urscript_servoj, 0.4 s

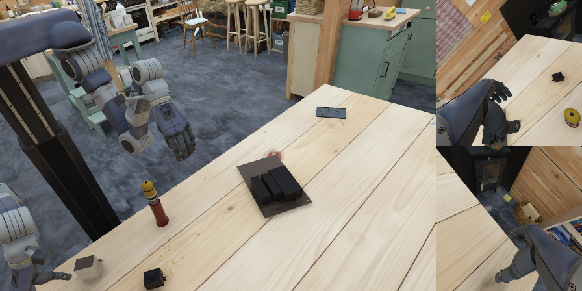R joints -16 10 5 97 -21 -97 80, 445 -181 874, 1 30 -95, 33 -90 -28, 83, tips 15 -1 126, 21 97 126, 4 98 126, -13 100 122, -27 99 105. L joints 15 29 6 119 17 -115 -19, 444 269 1083, 0 0 -100, -98 18 0, 54, tips 15 -12 124, 21 -81 125, 4 -81 126, -13 -82 122, -27 -84 109. Torso joints 676. Base. Camera 1008 8 1562, -63 47 -62, 67 74 -12
servoj([-0.2757, 0.1745, 0.0802, 1.6857, -0.3589, -1.6877, 1.3978]) # right
rq_move(34) # right
set_thumb([0.015, -0.001, 0.126]) # right
set_index([0.021, 0.097, 0.126]) # right
set_middle([0.004, 0.098, 0.126]) # right
set_ring([-0.013, 0.100, 0.122]) # right
set_little([-0.027, 0.099, 0.105]) # right
servoj([0.2694, 0.5124, 0.0970, 2.0781, 0.2996, -2.0035, -0.3387]) # left
rq_move(112) # left
set_thumb([0.015, -0.012, 0.124]) # left
set_index([0.021, -0.081, 0.125]) # left
set_middle([0.004, -0.081, 0.126]) # left
set_ring([-0.013, -0.082, 0.122]) # left
set_little([-0.027, -0.084, 0.109]) # left
set_torso([0.676])
set_base([0.000, 0.000, 0.0000])

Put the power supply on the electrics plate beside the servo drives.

servoj([-0.2635, 0.0801, 0.0587, 1.7632, -0.3048, -1.5421, 1.1419]) # right
rq_move(20) # right
set_thumb([0.015, -0.005, 0.124]) # right
set_index([0.021, 0.099, 0.126]) # right
set_middle([0.004, 0.099, 0.126]) # right
set_ring([-0.013, 0.099, 0.122]) # right
set_little([-0.028, 0.099, 0.105]) # right
set_index([0.020, -0.081, 0.125]) # left
set_base([0.000, 0.000, 0.0001])
